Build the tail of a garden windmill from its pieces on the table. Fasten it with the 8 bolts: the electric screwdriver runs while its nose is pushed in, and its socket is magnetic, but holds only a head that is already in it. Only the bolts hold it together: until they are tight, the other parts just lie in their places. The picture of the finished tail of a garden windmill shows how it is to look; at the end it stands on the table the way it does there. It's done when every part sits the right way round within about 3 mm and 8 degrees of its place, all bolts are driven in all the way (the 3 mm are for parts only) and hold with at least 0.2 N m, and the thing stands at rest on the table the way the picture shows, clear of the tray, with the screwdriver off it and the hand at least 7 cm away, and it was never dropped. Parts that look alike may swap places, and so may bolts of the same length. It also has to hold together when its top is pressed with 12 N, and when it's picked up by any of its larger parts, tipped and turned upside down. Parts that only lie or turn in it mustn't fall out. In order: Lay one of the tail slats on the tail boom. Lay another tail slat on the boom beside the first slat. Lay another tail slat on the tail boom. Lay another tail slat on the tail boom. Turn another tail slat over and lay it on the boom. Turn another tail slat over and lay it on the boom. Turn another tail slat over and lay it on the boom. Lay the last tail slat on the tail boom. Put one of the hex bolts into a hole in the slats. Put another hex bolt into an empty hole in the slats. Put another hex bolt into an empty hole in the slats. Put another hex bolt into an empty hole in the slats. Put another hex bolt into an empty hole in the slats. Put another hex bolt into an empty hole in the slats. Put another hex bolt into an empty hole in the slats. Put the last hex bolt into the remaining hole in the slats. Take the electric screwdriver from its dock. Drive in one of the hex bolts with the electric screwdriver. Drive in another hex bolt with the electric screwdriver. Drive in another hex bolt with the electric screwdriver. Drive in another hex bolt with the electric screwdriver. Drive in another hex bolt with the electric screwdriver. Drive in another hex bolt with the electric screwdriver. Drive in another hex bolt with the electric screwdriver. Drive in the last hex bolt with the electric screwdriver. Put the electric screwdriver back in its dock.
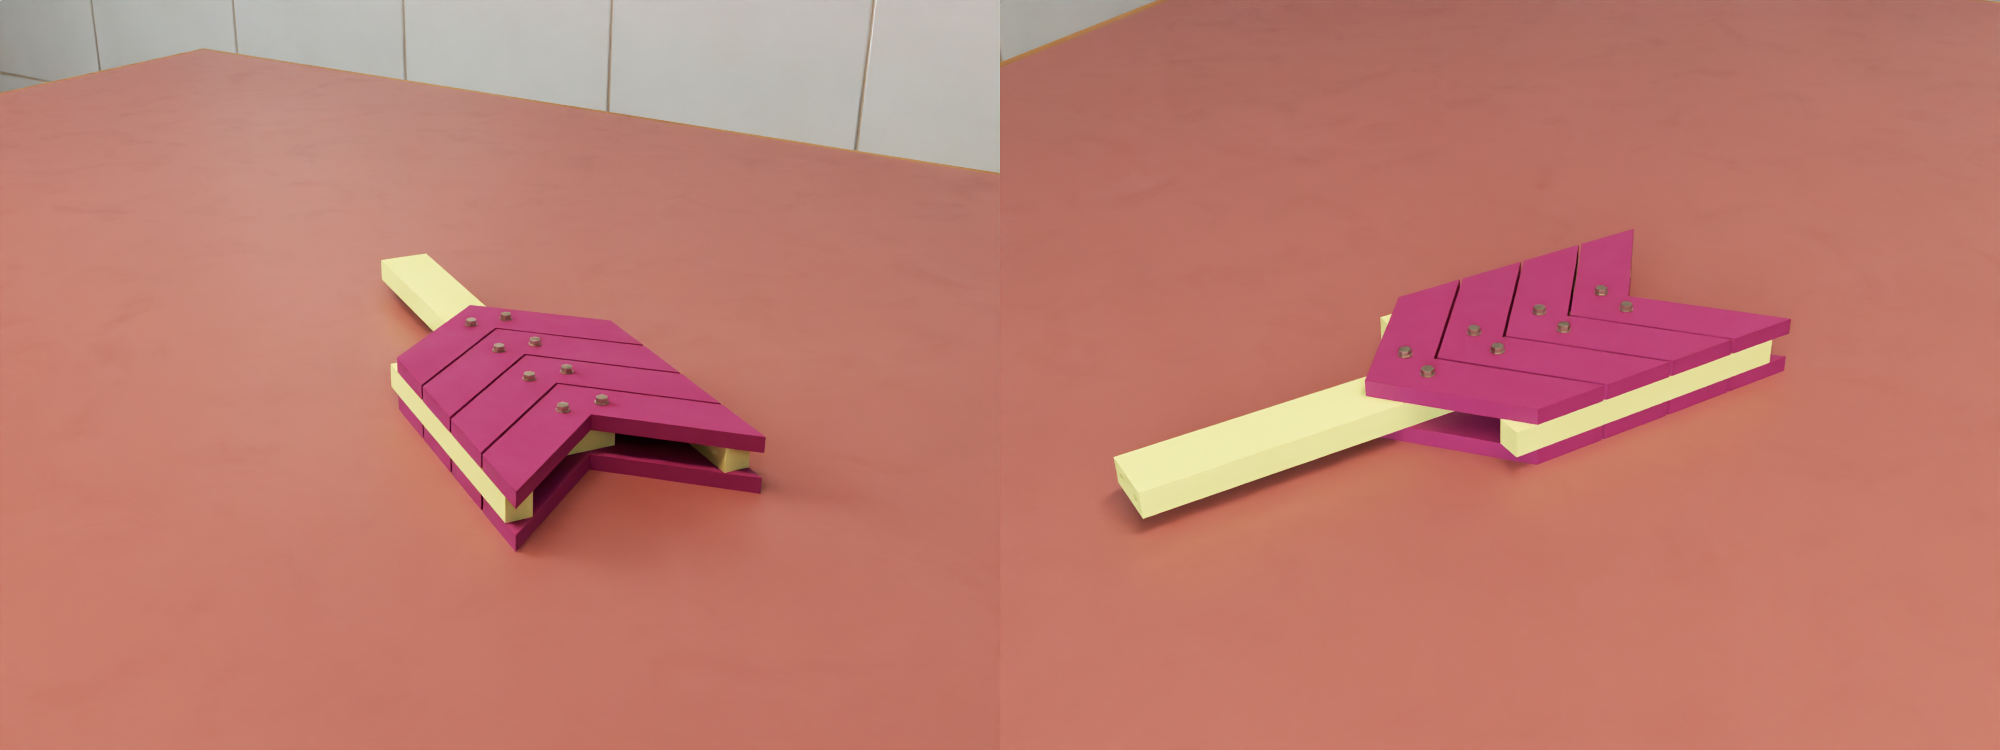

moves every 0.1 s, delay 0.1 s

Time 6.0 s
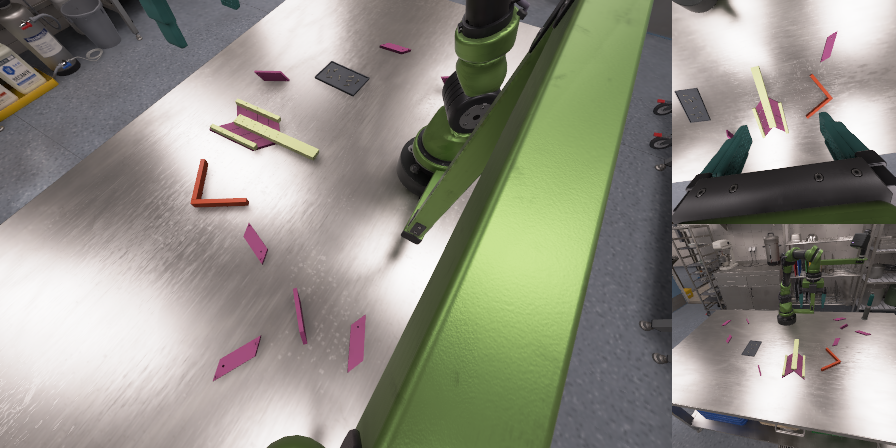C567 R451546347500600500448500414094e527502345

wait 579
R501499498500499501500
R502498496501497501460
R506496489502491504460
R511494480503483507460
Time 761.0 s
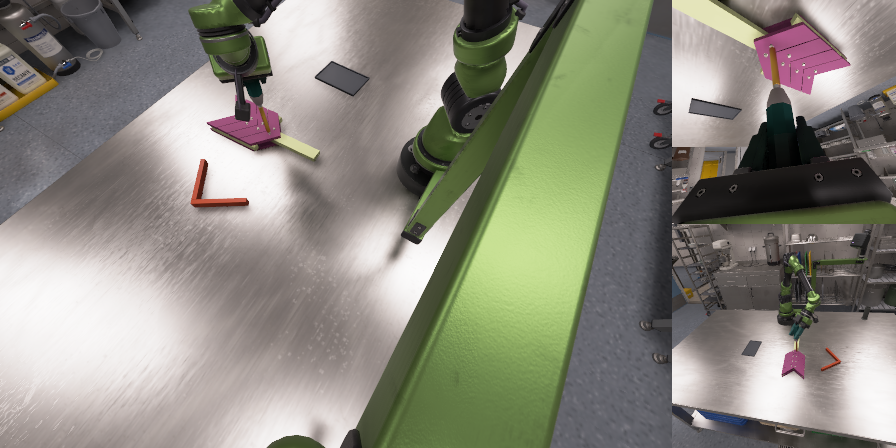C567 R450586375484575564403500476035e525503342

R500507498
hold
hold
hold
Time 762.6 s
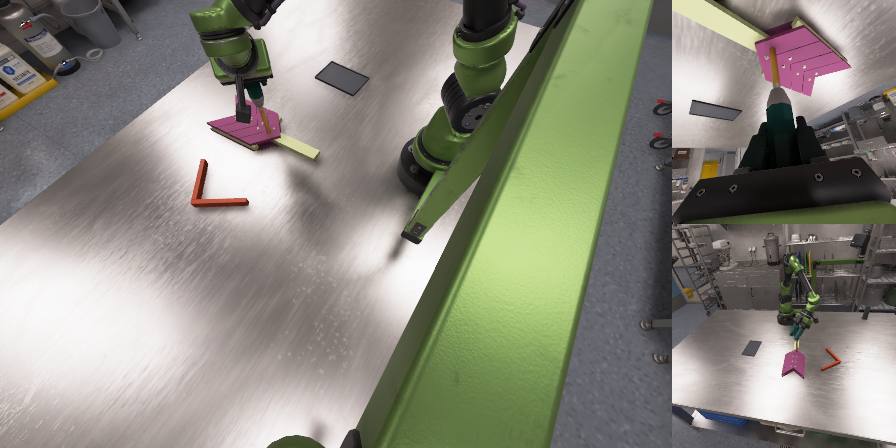C567 R450587375484575564403500476035e525503342

hold
hold
hold
hold
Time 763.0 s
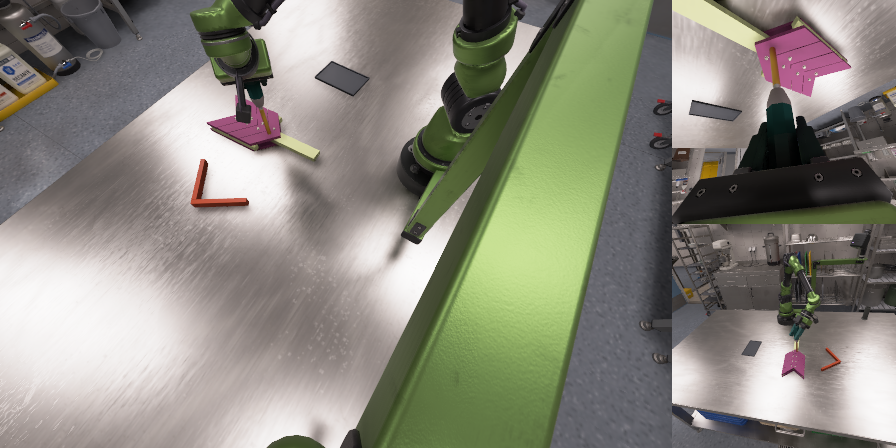C567 R450587375484576564403500476035e525503342

hold
hold
R501505499
hold
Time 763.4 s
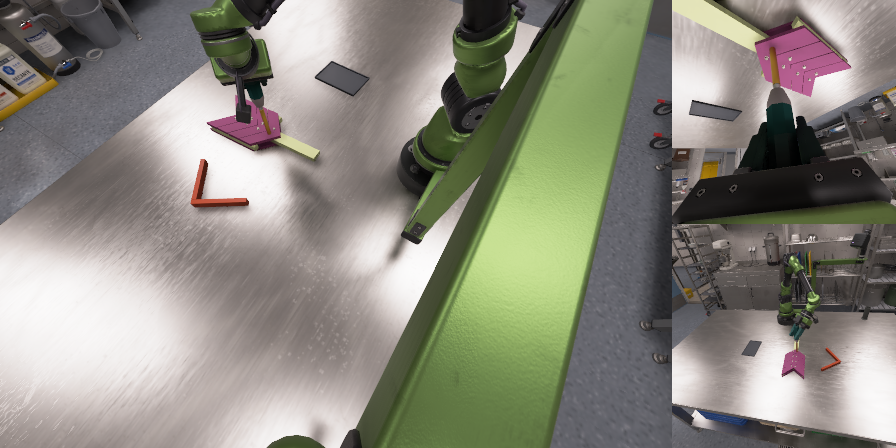C567 R450587375484576564403500476035e525503342

hold
hold
hold
hold
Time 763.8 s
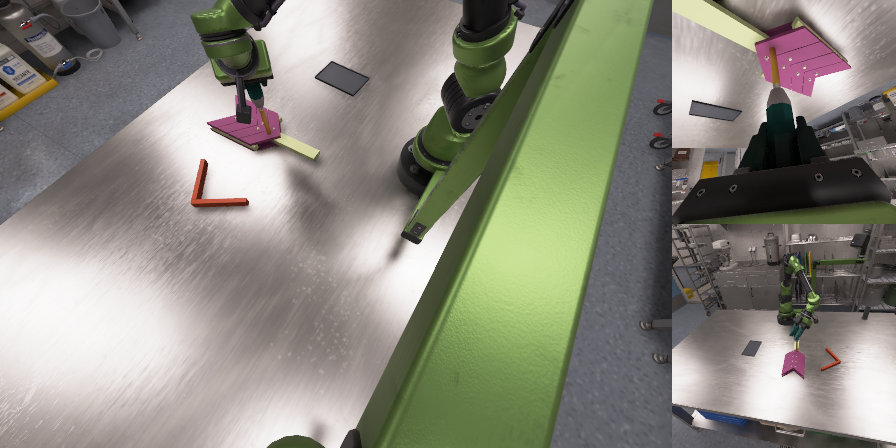C567 R450588375484575564403500476035e525503342

R500505500
hold
hold
R501504499
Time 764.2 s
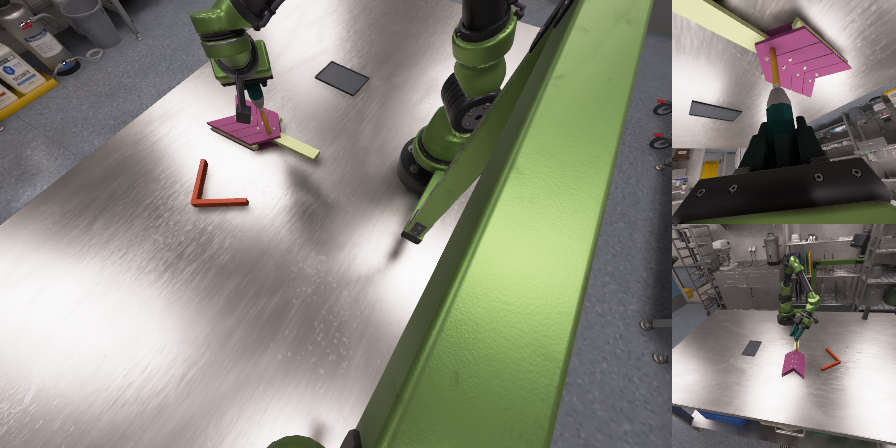C567 R450588375485576564403500476035e524503342

hold
hold
hold
hold
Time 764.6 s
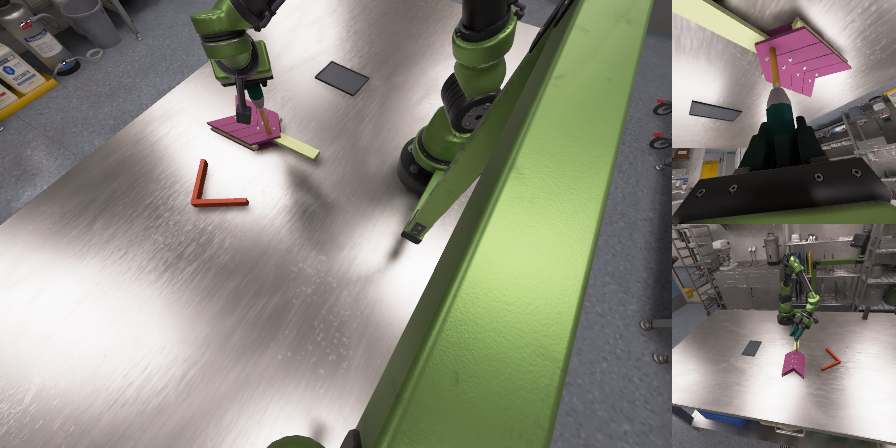C567 R450588375484576564403500476035e524503342

R501505499
hold
hold
hold
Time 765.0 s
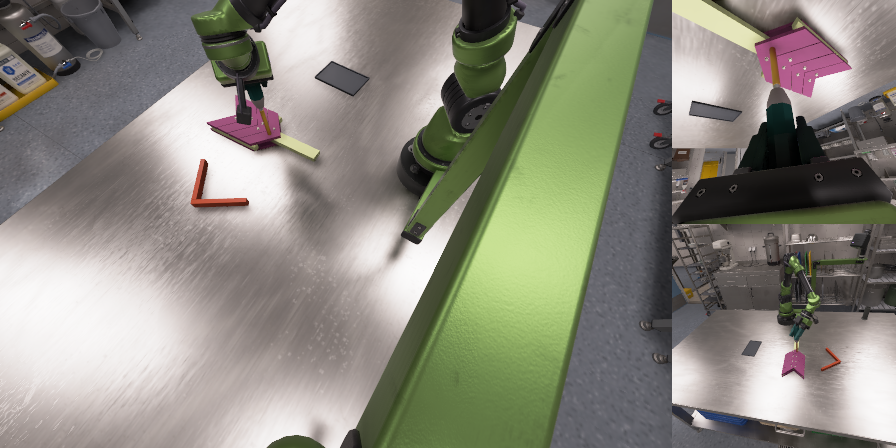C567 R450588375484575564403500476035e524503342

hold
R500504500
hold
hold
